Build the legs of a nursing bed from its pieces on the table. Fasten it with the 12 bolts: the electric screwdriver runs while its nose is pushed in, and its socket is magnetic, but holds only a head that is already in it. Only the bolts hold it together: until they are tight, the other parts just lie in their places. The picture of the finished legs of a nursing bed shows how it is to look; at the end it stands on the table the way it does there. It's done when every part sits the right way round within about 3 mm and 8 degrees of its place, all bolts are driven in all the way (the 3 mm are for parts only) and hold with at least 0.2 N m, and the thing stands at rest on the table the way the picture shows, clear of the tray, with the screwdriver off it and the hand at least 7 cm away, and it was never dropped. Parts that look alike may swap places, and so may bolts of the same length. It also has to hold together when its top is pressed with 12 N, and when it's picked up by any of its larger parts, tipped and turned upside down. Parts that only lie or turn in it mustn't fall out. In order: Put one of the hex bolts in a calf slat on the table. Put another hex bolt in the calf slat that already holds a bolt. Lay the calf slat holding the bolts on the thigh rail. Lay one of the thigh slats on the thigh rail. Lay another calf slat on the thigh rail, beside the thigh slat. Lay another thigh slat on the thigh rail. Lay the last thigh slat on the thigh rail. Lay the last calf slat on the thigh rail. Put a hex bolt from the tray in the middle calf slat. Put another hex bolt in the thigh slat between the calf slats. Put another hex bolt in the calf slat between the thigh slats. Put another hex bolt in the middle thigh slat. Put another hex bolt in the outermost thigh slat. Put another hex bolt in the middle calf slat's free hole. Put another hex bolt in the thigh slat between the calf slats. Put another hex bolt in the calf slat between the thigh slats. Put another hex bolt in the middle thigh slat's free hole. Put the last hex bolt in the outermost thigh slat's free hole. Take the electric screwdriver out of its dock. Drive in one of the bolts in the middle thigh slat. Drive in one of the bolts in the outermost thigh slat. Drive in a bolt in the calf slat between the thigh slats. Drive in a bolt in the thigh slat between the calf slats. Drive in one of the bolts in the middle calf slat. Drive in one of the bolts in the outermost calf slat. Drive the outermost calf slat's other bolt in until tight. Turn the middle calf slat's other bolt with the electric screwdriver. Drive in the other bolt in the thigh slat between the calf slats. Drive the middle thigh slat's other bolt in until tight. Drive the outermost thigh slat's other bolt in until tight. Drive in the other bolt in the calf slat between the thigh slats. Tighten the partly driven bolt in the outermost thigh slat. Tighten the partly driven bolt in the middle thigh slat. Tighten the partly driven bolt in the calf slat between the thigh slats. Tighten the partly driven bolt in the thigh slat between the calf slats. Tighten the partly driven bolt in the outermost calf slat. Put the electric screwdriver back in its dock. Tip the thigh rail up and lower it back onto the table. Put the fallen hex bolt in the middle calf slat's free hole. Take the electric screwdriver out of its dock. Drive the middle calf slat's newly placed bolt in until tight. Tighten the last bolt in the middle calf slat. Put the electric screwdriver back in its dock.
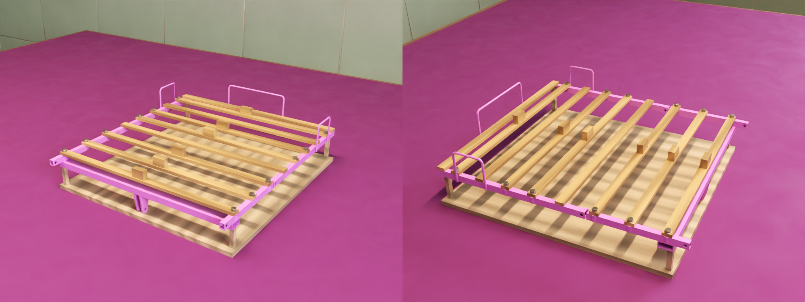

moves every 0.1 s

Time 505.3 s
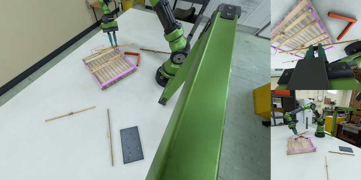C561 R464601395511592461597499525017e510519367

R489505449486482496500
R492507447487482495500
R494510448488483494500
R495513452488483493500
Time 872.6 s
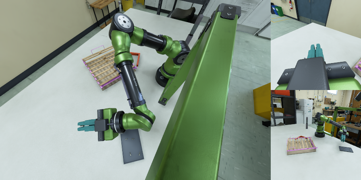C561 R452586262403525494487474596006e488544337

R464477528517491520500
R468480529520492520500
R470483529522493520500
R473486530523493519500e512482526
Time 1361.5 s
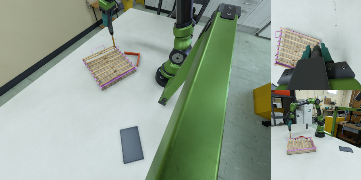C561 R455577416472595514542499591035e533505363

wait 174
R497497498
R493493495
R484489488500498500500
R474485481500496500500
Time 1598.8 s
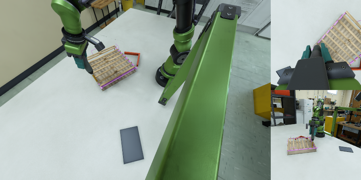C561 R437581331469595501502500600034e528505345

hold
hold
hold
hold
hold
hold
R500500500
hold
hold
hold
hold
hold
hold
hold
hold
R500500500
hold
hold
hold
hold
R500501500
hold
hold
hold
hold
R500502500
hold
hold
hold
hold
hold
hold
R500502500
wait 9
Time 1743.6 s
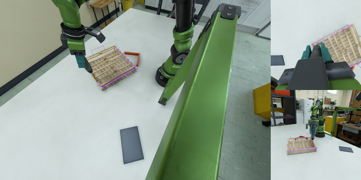C561 R437579330471595490468500595034e528505348

hold
hold
hold
hold
hold
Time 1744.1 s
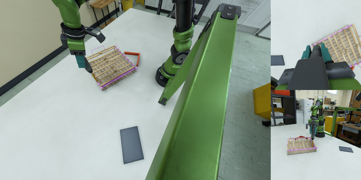C561 R437579330471595490468500595034e528505348

hold
hold
hold
hold
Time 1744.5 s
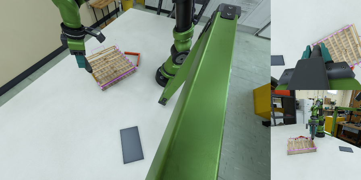C561 R437579330471595490468500595034e528505348

hold
hold
hold
hold
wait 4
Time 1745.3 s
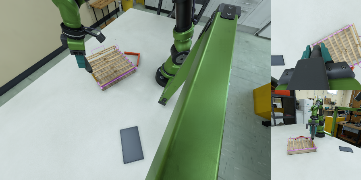C561 R437579330471595490468500595034e528505348

hold
hold
hold
hold
hold
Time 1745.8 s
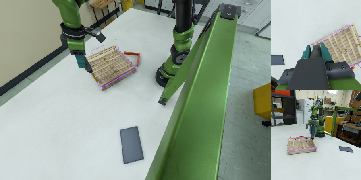C561 R437579330471595490468500595034e528505348

R500499500
hold
hold
hold
hold
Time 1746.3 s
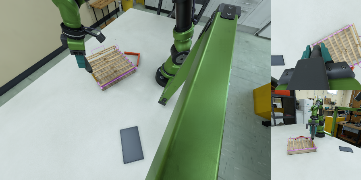C561 R437579330471595490468500595034e528505348

R500500500
hold
hold
hold
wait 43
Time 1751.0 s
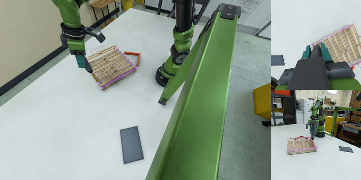C561 R437579330471595490468500595034e528505348

hold
hold
hold
hold
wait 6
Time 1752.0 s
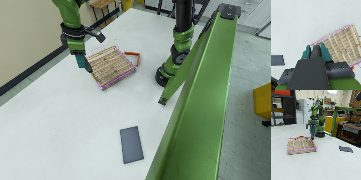C561 R437579330471595490468500595034e528505348

hold
hold
hold
hold
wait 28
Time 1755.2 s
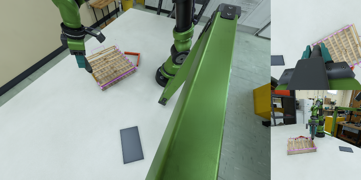C561 R437579330471595490468500595034e528505348

hold
hold
hold
hold
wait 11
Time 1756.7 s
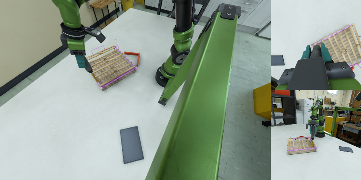C561 R437579330471595490468500595034e528505348

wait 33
R500501500
R500502500
R500504501
R500505501
R500505500
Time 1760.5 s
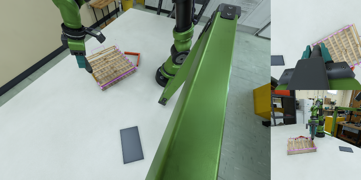C561 R437579330471595490468501595034e528505348

R500505500
R500505500
hold
hold
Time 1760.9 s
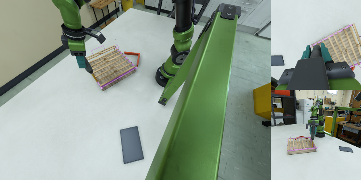C561 R437580330471595490468500595034e528505348

R500505500
hold
hold
R500504499
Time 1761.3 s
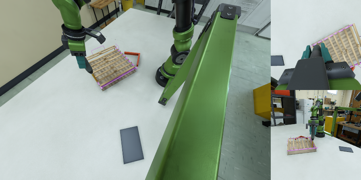C561 R437580330471595490468500595034e528505348

hold
hold
R500504500
hold
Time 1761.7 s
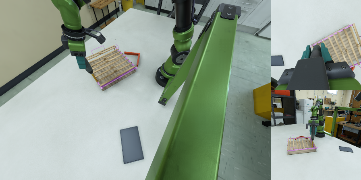C561 R437580330471595490468500595034e528505348

hold
hold
hold
R500504500
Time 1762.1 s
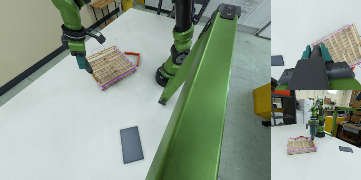C561 R437580330471595490468500595034e528505348

hold
hold
R500504500
hold
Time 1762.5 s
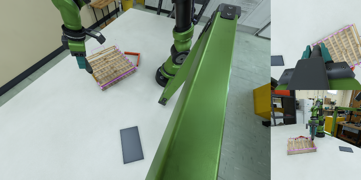C561 R437580330471595490468500595034e528505348

hold
R500504500
hold
R499504500
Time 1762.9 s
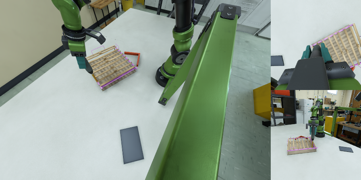C561 R437580330471595490468500595034e528505348

hold
hold
R500504500
hold
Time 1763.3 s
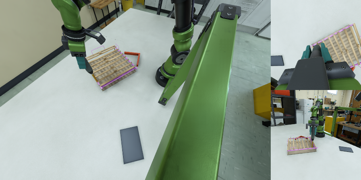C561 R437581330472595490468500595034e528505348

hold
hold
R500504500
hold
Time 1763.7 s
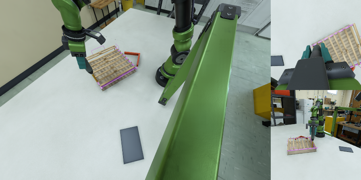C561 R437581330472595490467500594034e528505348

R500504500
hold
hold
hold
R500504501
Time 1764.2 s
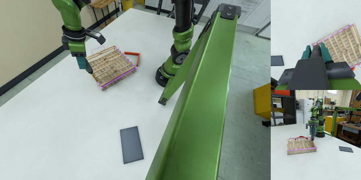C561 R437581330472595490468500595034e528505348

hold
hold
R500504500
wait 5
R500503500500499500500
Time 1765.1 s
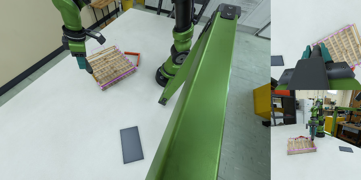C561 R437581330472595490468500595034e528505348

R500501500500497500500
R501499500500495500500
R501498500
R501497500
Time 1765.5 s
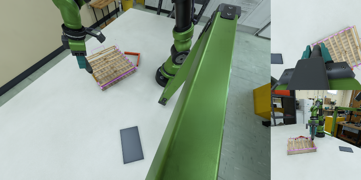C561 R437580330472595488463500593034e528505348

R500495500
R501493499
R502492494
R503495491
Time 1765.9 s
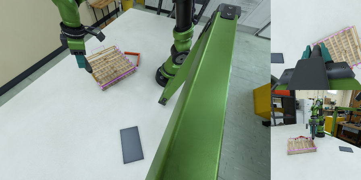C561 R438578328472595489463500593034e528505348

R501497494
R500498498
hold
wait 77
R501499499
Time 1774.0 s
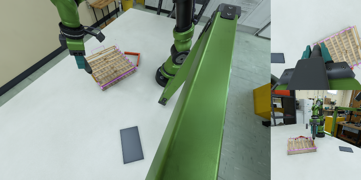C561 R438577327472595489463500593034e529505348

R503498498
R506497495500502500500
R510497491500504500500
R512497489500504500500
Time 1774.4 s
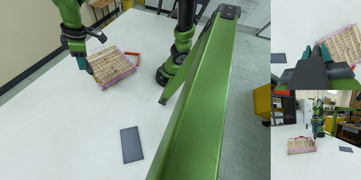C561 R441577325472595489466500594034e531504347

R510499491500503500500
R506500494500502500500
R503501497
R501501499
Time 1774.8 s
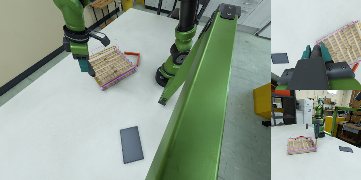C561 R444577322471595490469500595034e533503346

R500501500
R500501500
R500501500
R500502500
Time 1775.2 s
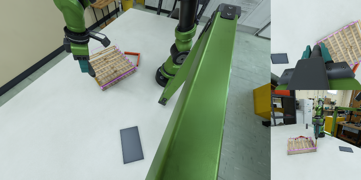C561 R444578322471595490469500595034e533503346

R500502500
hold
R500500500
hold
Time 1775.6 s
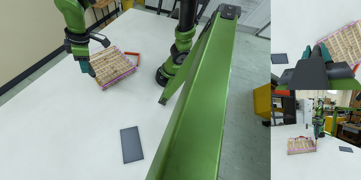C561 R444579322471595490469500595034e533503346

hold
hold
R500499500
hold
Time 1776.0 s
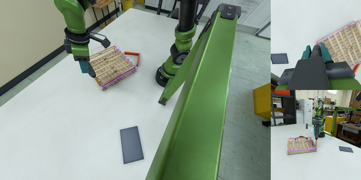C561 R444579322471595490469500595034e533503346

hold
hold
hold
hold
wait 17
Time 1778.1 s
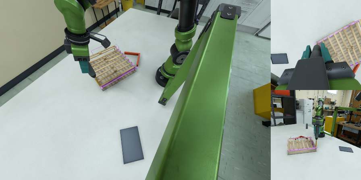C561 R444579322471595490469500595034e533503346

hold
hold
hold
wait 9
R500500500
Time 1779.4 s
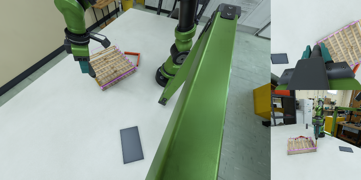C561 R444579322471595490469500595034e533503346

hold
R500502500
R500503500
R500504500
R500505500
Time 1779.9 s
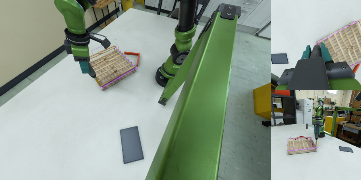C561 R444579322472595490469500595034e533503346

R500505500
hold
hold
R500505500
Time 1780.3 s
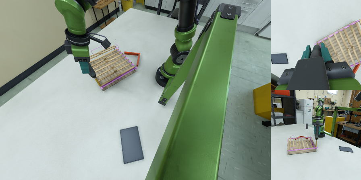C561 R444579322472595490469500595034e532503346

hold
hold
hold
hold
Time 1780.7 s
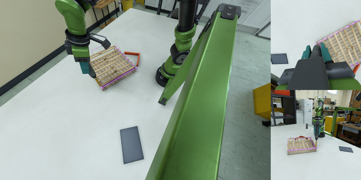C561 R444580322472595490469500595034e532503346

hold
hold
R500504501
R500505501
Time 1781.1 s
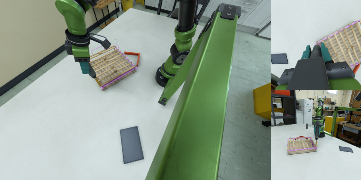C561 R444580322472595490469500595034e532503346

hold
hold
hold
R500505500
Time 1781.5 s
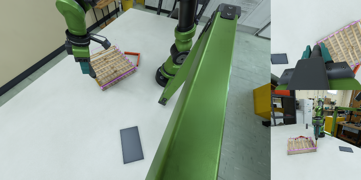C561 R444580322472595490469501595034e532503346

hold
hold
hold
hold
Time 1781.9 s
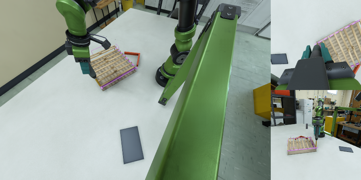C561 R444580322472595490469500595034e532503346

hold
hold
hold
R500505500
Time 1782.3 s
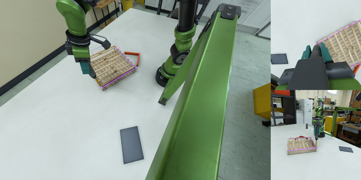C561 R444580322472595490469500595034e532503346

hold
hold
hold
R500504501
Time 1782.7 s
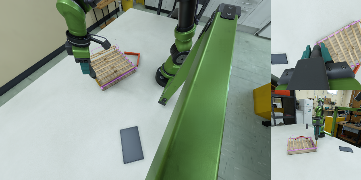C561 R444581322472595490469500595034e532504346

hold
hold
R500504500
hold
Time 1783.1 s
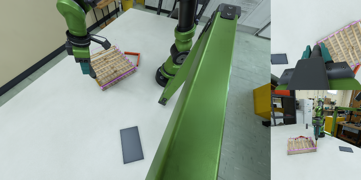C561 R444581322472595490469500595034e532504346

hold
hold
R500504501500501501500
hold
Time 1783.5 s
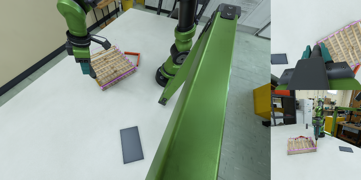C561 R444581322471595490468500595034e532503346

hold
hold
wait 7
R500501500500497501500
R501498500500495501500
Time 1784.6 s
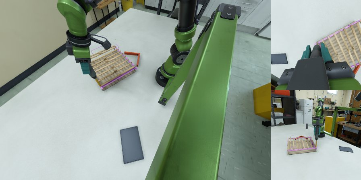C561 R444581322471595490468500595034e532503346

R500497500500496500500
R500497500
R500495500
R500492501
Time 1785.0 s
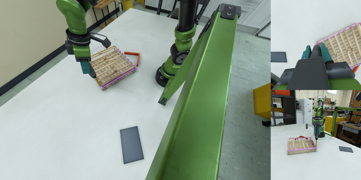C561 R444580322472595489464501593034e533503346

R497492504
R496495506
hold
R499498501
